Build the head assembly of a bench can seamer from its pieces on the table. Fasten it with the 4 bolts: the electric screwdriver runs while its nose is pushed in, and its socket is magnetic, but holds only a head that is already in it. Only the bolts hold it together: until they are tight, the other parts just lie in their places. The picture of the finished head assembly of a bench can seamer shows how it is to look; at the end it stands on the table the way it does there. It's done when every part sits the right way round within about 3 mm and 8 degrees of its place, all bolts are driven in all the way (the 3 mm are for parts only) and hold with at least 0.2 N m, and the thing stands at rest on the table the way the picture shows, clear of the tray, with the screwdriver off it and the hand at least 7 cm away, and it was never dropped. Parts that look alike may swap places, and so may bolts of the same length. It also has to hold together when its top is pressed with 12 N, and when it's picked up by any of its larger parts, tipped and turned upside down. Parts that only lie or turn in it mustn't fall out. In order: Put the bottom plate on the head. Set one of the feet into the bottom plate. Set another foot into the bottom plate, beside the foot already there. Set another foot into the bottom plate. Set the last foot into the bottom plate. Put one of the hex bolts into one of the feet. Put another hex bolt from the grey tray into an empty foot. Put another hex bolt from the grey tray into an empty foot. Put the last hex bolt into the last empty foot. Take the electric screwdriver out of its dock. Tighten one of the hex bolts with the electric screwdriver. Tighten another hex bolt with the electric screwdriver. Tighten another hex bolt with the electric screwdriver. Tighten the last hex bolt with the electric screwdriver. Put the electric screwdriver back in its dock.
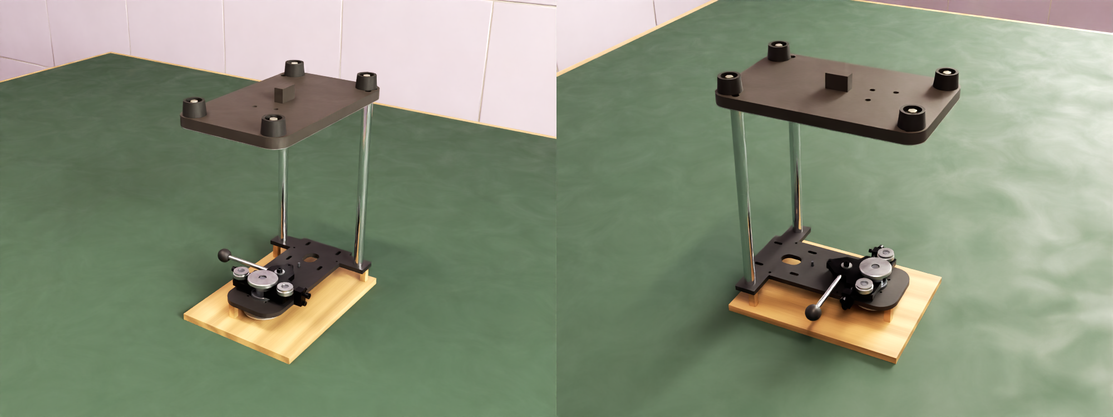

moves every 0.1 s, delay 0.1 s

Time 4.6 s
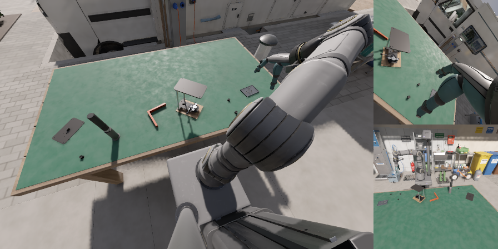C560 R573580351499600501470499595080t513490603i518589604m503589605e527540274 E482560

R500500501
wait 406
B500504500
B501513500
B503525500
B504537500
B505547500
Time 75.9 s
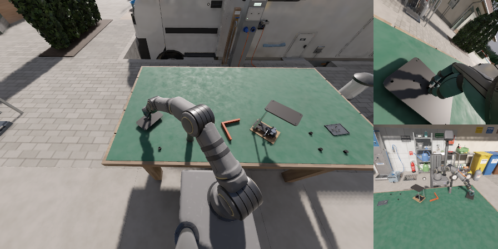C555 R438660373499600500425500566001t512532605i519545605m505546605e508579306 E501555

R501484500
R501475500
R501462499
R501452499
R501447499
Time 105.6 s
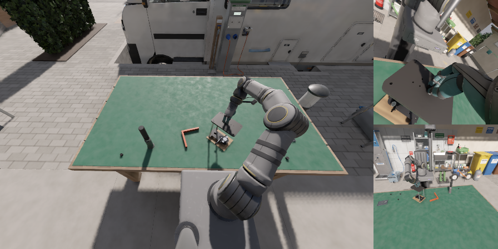C554 R555642357503600492428497431001t512531605i520545605m505545605e570573306 E501555

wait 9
R500499500
hold
hold
R500500500t501509497i499496499m500497499
Rt500503499i500499499m500499499
Rt500499500i500501500m500501500
Rt500499500i500501500m500501500
Rt500497500i500503500m500503500
Rt500496500i500504500m500504500
R500500500t500494500i500508500m500507500
Rt501493500i500509500m500508500
hold
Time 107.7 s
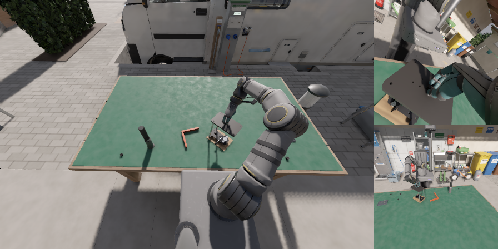C554 R555642357503600492428497431010t512527605i520549605m505550605e570573307 E501555

Rm500504500
hold
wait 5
R500498500
R500493501
R500488501
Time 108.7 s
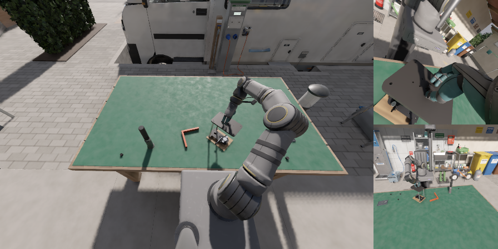C554 R555642357503600492428497431022t513522605i520556605m505557605e570573307 E501555

R500483501
R501480501
R501482500
R500485500
hold
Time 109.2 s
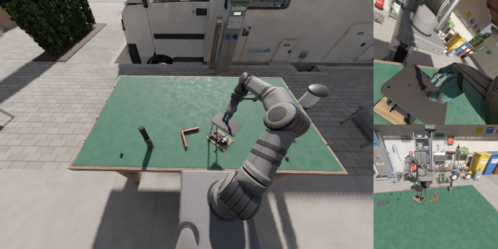C554 R555636357503600492428497431022t513522605i520556605m505557605e569572306 E501555

R500495500
hold
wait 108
R500499500
R500497500
R501494500
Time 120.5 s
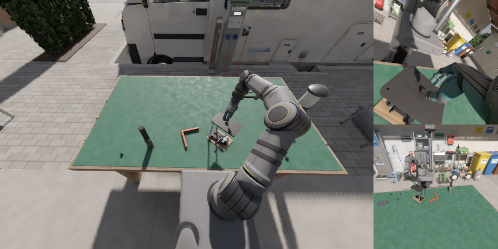C554 R555634357503600492428497431022t513522605i520556605m505557605e569571305 E501555

R505491499500503500500
R511489499500506501500t500497500i500503500m500503500
R520488499500511501500t500496500i500504500m500504500
R529488499501515500500
R537490499501519500500
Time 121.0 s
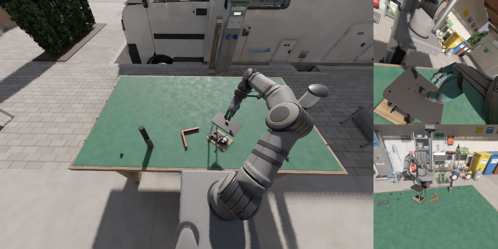C554 R557631357502600492425496435026t512520605i520558605m505559605e570570304 E501555

R542492498501522500500
R545493498501524500500
R545495498501525500500
R544499498501525500500
R543506497501525500500
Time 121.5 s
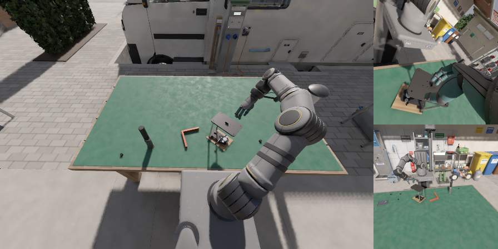C554 R573628356500600493409497459029t512518605i521560605m505561605e575570299 E501555

R539514498501525500500
R536523498501525500500
R533528499501525500500
R531532498501525499500
R530534498502525499500
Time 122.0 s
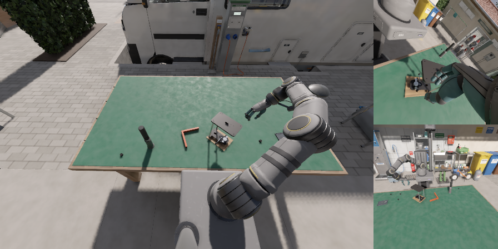C554 R588633356497600494400497491029t512518605i521560605m505561605e581573295 E501555

R530535497502525499500
R531536498502525499500
R531537498501525499500
R532536498501525499500
R531535498501525499500
